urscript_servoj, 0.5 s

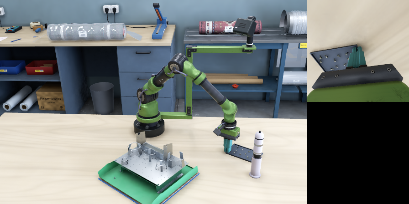R joints -46 41 25 99 -37 52 -79, 188 407 15, 1 1 -100, -52 -85 -1, 3. Camera 1553 246 907, -90 -13 -42, -12 99 -4
servoj([-0.8044, 0.7183, 0.4446, 1.7243, -0.6527, 0.9097, -1.3867])
rq_move(247)

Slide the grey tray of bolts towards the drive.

servoj([-0.7618, 0.6536, 0.4511, 1.8532, -0.6349, 0.8503, -1.3669])
rq_move(255)
